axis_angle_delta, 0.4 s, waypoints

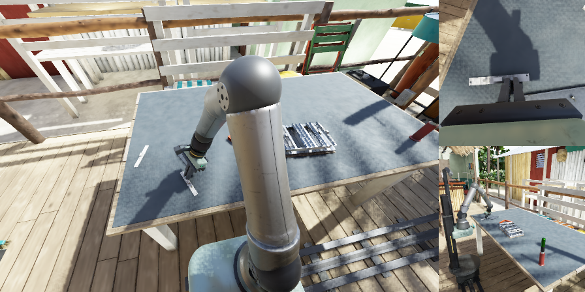R 412 193 15, -19 43 -88, 92 40 0, 6. Base. Camera 9 134 629, 66 -14 -74, -20 -98 0

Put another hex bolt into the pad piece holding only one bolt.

position: 0.1 0.2 -0.2; rotation: -0.65 -0.67 -0.37 0.1; gripper: 0.4
base: 0.0 0.0 0.0
